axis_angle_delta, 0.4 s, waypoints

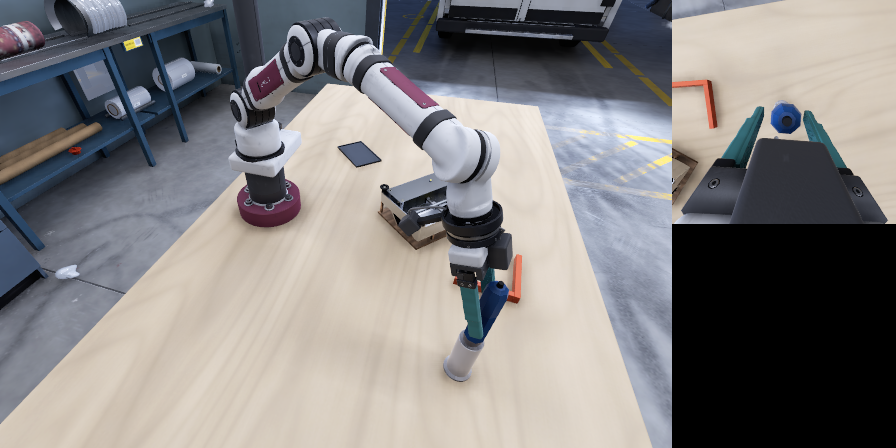R 517 -317 172, 33 -10 -94, -28 -96 1, 58. Camera 400 -648 591, -23 71 -66, 95 30 0

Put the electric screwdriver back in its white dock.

position: -2.5 0.5 6.6; rotation: 0.07 0.99 0.11 0.1
